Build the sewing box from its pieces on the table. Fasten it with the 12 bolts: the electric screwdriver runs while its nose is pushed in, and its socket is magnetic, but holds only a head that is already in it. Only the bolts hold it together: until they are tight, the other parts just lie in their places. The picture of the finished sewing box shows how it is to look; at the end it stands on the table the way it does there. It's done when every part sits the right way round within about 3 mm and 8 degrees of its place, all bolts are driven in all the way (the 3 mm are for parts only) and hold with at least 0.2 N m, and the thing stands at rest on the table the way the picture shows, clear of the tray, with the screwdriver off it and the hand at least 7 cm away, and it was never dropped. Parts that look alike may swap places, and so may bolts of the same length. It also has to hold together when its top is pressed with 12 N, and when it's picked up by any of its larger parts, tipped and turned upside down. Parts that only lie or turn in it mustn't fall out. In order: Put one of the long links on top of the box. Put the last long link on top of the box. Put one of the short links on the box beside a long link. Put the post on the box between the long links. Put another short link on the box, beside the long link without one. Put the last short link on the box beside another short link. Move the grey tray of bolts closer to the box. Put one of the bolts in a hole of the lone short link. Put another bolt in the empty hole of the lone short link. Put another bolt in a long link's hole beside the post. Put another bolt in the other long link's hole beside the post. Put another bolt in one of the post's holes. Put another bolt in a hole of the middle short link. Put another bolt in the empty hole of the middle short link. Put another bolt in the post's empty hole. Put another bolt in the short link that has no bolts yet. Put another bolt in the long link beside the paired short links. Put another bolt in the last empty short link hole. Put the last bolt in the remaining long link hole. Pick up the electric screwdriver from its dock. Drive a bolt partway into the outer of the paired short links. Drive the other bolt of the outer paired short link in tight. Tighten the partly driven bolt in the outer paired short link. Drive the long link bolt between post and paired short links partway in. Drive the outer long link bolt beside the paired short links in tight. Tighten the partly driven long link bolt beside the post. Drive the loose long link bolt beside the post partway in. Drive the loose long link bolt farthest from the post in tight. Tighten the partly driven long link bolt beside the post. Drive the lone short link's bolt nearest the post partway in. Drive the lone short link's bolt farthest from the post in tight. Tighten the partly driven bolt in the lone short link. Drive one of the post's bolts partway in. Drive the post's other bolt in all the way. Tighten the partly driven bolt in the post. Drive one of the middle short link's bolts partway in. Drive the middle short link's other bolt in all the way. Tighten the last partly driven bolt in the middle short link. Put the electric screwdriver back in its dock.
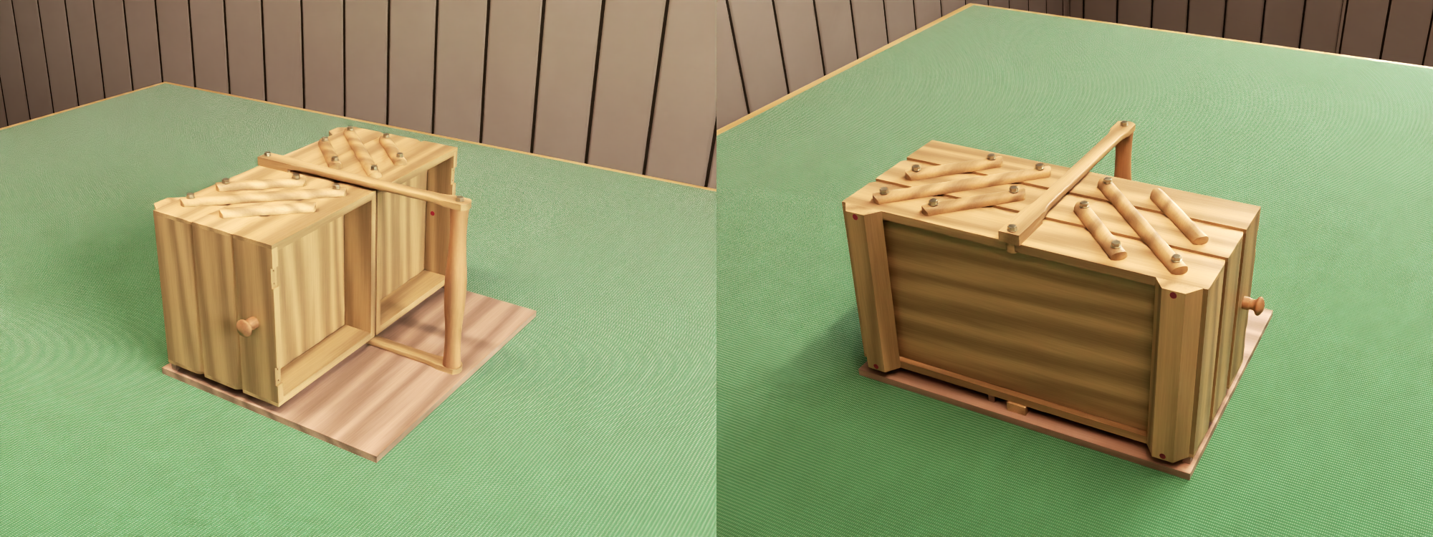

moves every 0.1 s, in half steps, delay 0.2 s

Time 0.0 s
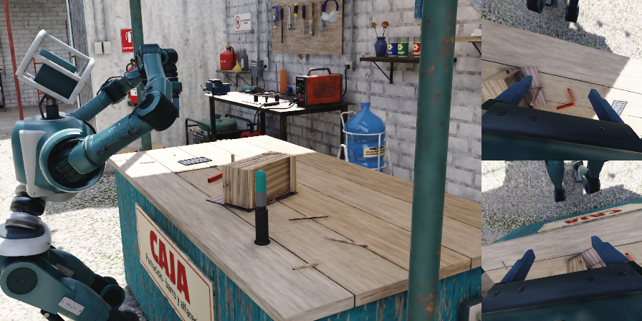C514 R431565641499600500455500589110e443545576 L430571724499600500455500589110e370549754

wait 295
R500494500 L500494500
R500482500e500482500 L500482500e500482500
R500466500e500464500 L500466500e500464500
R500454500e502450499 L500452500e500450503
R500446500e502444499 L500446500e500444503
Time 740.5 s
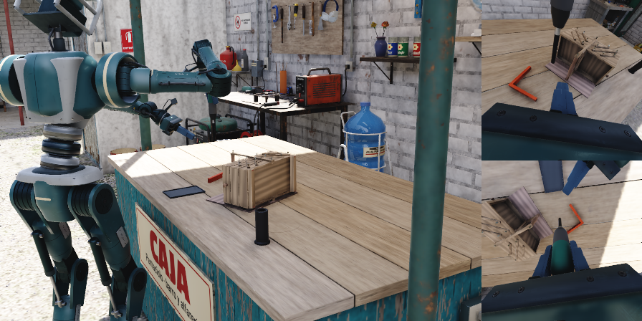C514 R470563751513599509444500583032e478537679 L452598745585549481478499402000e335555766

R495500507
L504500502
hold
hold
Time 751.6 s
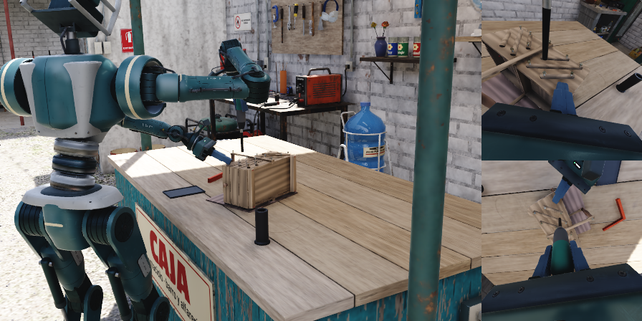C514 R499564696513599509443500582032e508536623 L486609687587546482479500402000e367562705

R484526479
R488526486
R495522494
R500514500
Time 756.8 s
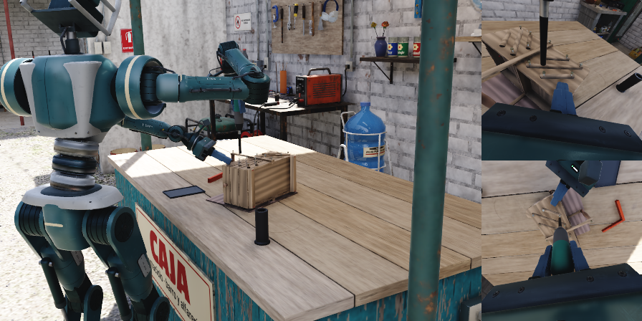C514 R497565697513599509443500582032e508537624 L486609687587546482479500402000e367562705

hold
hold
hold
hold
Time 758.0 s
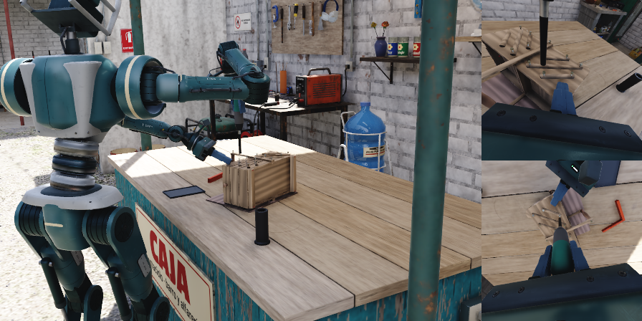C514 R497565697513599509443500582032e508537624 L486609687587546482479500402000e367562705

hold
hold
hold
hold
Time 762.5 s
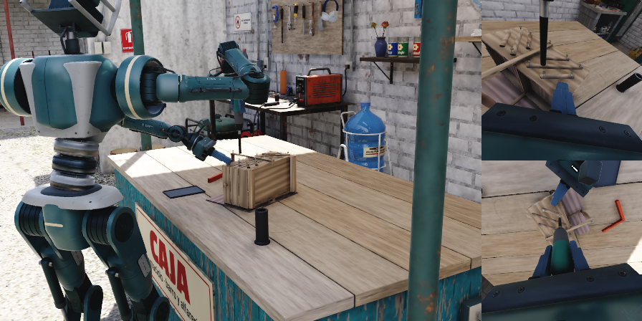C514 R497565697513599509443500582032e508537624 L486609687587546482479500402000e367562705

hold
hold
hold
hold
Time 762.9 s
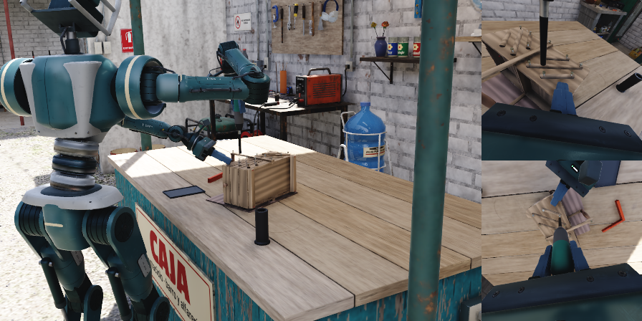C514 R497565697513599509443500582032e508537624 L486609687587546482479500402000e367562705

hold
hold
hold
hold
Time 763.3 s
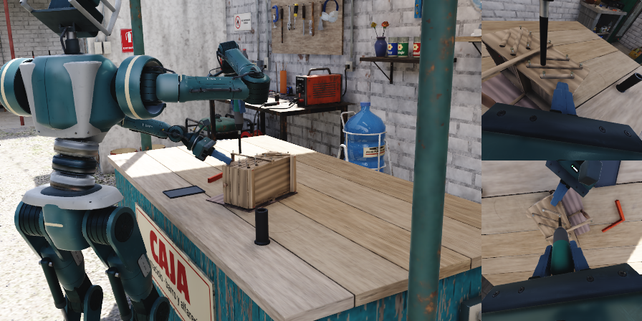C514 R497565697513599509443500582032e508537624 L486609687587546482479500402000e367562705

hold
hold
hold
hold
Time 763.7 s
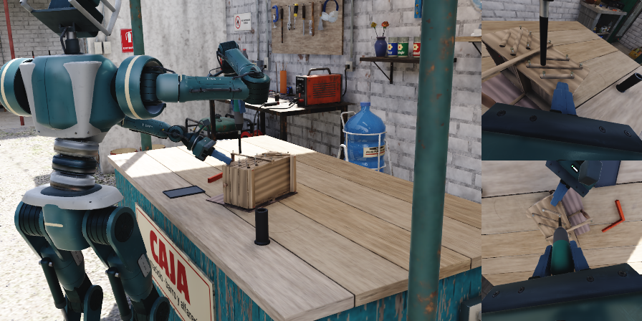C514 R497565697513599509443500582032e508537624 L486609687587546482479500402000e367562705

hold
hold
hold
hold
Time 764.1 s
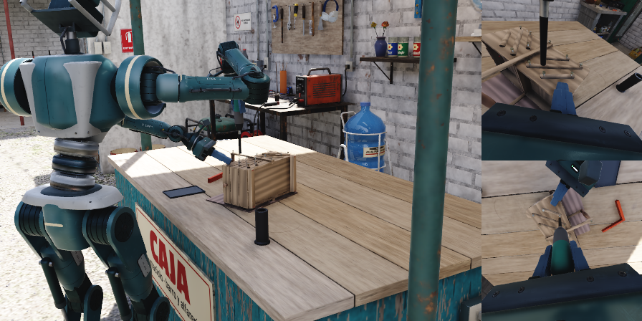C514 R497565697513599509443500582032e508537624 L486609687587546482479500402000e367562705

hold
hold
hold
hold
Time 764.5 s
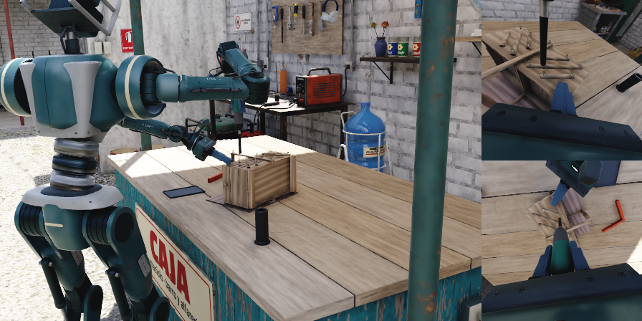C514 R497565697513599509443500582032e508537624 L486609687587546482479500402000e367562705

hold
hold
hold
hold
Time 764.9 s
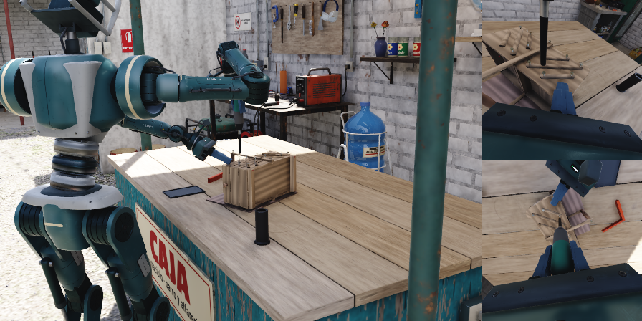C514 R497565697513599509443500582032e508537624 L486609687587546482479500402000e367562705

hold
hold
hold
hold
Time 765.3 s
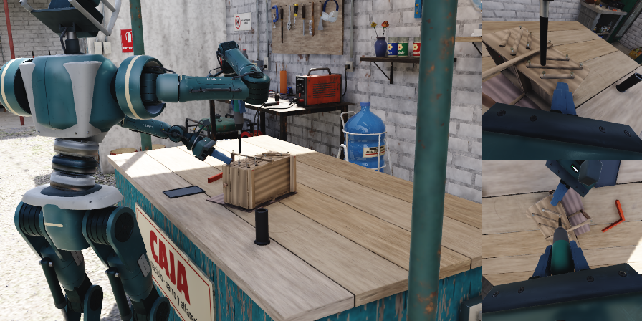C514 R497565697513599509443500582032e508537624 L486609687587546482479500402000e367562705

hold
hold
hold
hold
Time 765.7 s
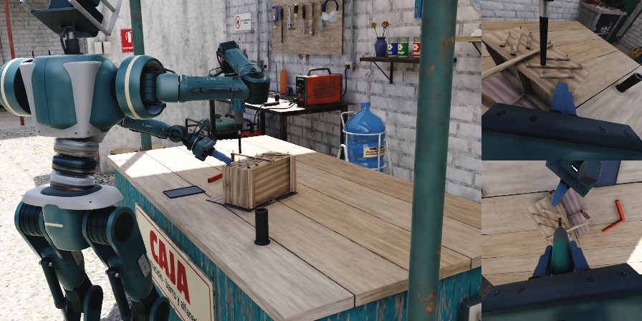C514 R497565697513599509443500582032e508537624 L486609687587546482479500402000e367562705

hold
hold
hold
hold
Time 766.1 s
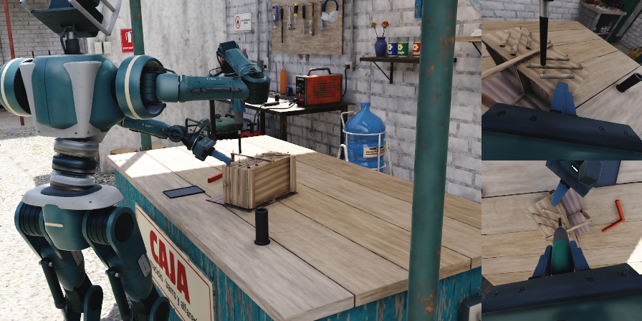C514 R497565697513599509443500582032e508537624 L486609687587546482479500402000e367562705

hold
hold
hold
hold
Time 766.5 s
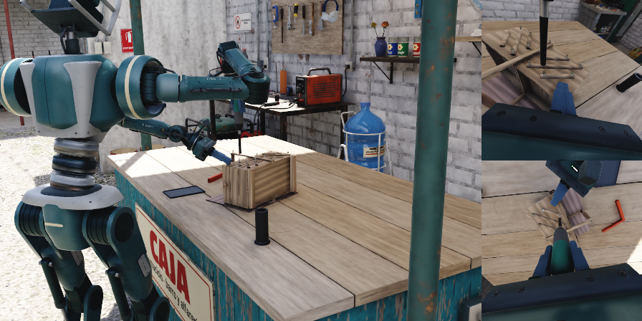C514 R497565697513599509443500582032e508537624 L486609687587546482479500402000e367562705

hold
hold
R500500503497500500500
R496508514489500499500e494492527
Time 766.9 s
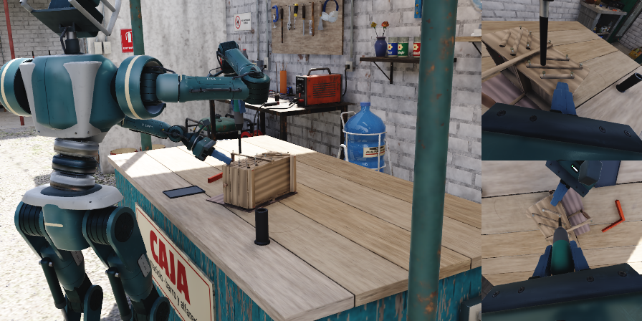C514 R497565697513599509443500582032e508537624 L486609687587546482479500402000e367562705

R493514525482500500500
R491516526480500499500e487486549
R496514520486500499500
R499508511493500498500e495488515
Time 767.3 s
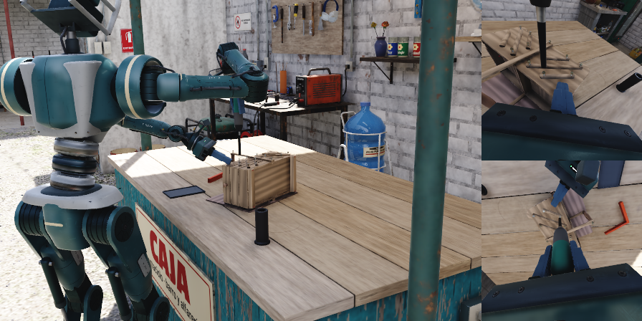C514 R496567700513599500443507582032e506535633 L486609687587546482479500402000e367562705

R500506503
R500504500e502488496
hold
R502498499e503486495
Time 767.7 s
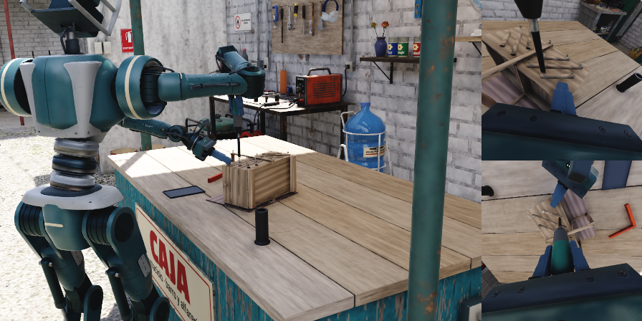C514 R496569702514599496443512581032e505533634 L486609687587546482479500402000e367562705

R500498497
R500498494
hold
R499500496
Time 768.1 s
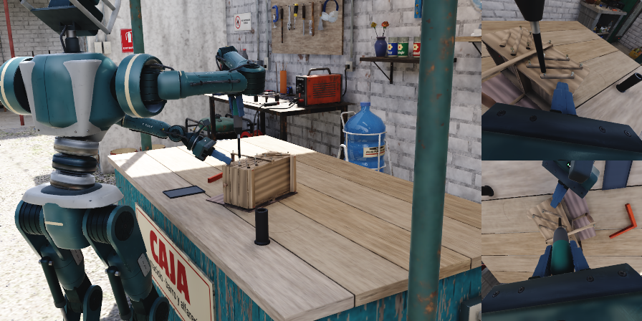C514 R496569702514599496443512581032e506532633 L486609687587546482479500402000e367561705

R499500496
R500498494503500500500
R502498490506500500500
R501498489507500502500
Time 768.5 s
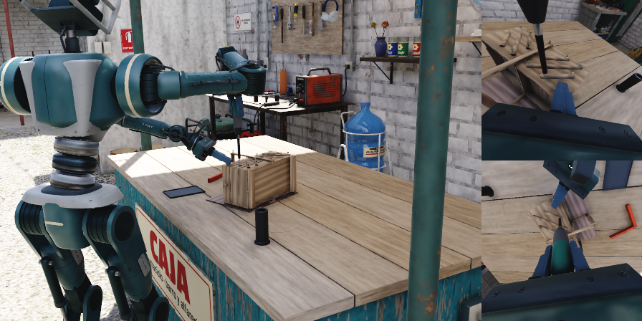C514 R496569701514599496443511581032e506532632 L486609687587546482479500402000e367561705

R499498487507500502500
R499498487507500499500
R501498489507500499500
R499498490506500500500
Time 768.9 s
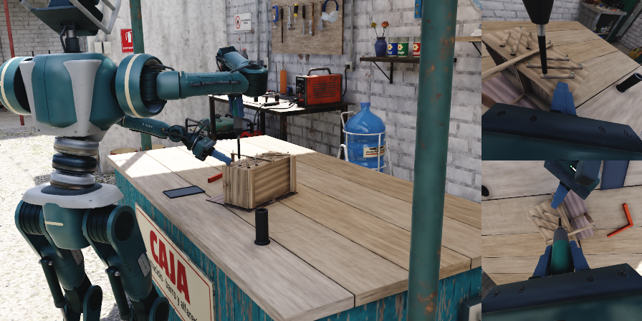C514 R496569698513599502443506582032e508532627 L486609687587546482479500402000e367561705

R501498492506500500500
R499500493506500500500
R500500494
hold
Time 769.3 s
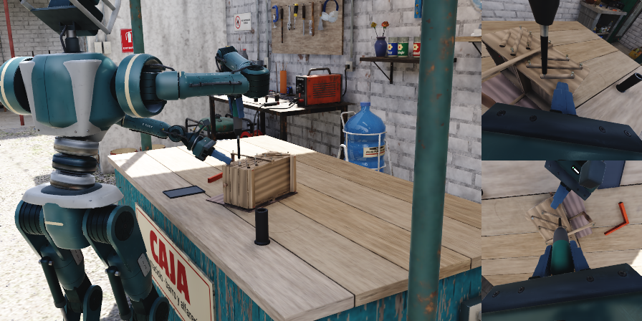C514 R496569697513599508443501582032e509533622 L486609687587546482479500402000e367561705

hold
R500498500
R500498500500500500500
hold
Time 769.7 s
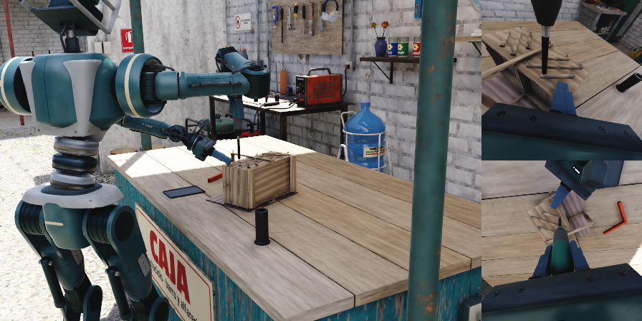C514 R496569696513599509443500582032e509533622 L486609687587546482479500402000e367561705

hold
hold
hold
hold
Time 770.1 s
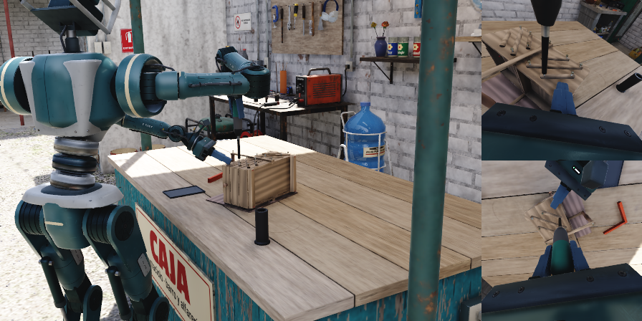C514 R496569696513599509443500582032e509533622 L486609687587546482479500402000e367561705

hold
hold
hold
hold
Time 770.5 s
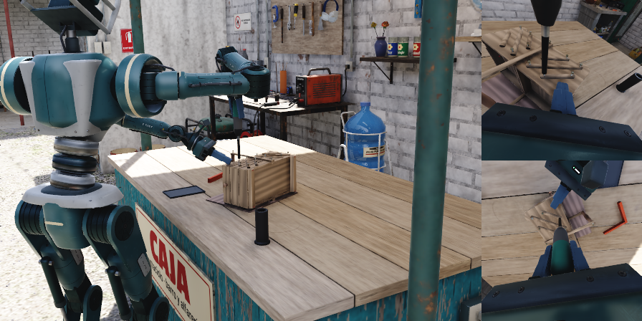C514 R496569696513599509443500582032e509533622 L486609687587546482479500402000e367561705

hold
R501500502
hold
R498500501
